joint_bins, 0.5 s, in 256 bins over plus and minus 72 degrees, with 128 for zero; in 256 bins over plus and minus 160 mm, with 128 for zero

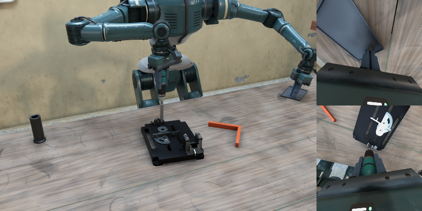R joints 84 57 -84 124 -93 92 37, 375 -211 197, 1 0 -100, 50 -87 1, 30. L joints 25 77 -47 81 -87 71 68, 360 502 19, -6 -20 -98, 95 -32 0, 4. Torso joints 396. Base. Camera 1364 -634 655, -82 34 -45, 38 92 0

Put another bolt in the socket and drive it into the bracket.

127 128 128 128 127 127 128 0 128 128 128 128 128 128 128 1 128 128 128 128
